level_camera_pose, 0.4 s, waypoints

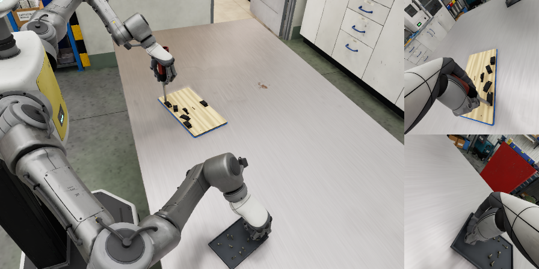R 150 788 452, 3 100 3, 74 0 -67, 0, tips 19 45 122, 20 57 123, 7 48 69, -11 46 62. L -163 665 1070, -4 100 1, -92 -4 38, 19, tips 16 -32 133, 20 -68 135, 5 -66 133, -11 -46 60. Base. Camera 794, 0 67 74, 100 0 0
R538697363503600503574500433000t500500500i500500500m500500500r500500500 L459666517496600501408496538019t500500500i500500500m500500500r500500500 B500500500

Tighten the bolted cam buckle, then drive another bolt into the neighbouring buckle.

R538698363502600503574500433000t500505499i500496499r500499500 L459668517495600501407495538005t496457478i502526489m501516492r500501501 B500499500
